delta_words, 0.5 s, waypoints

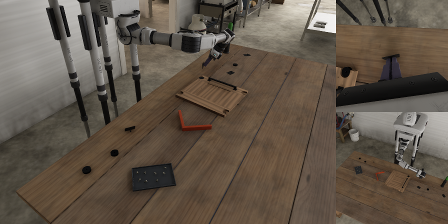R 246 637 1365, -48 87 13, 27 0 96, 4. Base. Camera 672, 0 60 80, 100 0 0

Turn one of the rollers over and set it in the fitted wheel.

R right 1 down 9 tipaway 5 tipleft 19
